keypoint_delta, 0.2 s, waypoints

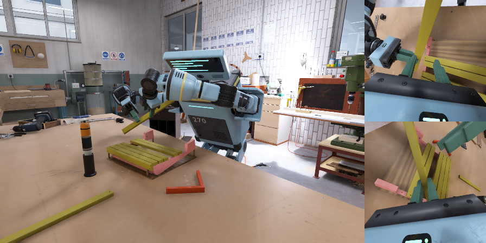R -229 229 1048, 54 62 -57, -16 -59 -79, 12. L -166 173 998, -18 74 64, 59 60 -53, 44. Base. Camera 1153, 0 22 98, 100 0 0

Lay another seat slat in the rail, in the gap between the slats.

R506501489501490492506503511 L493503514500501499504499502
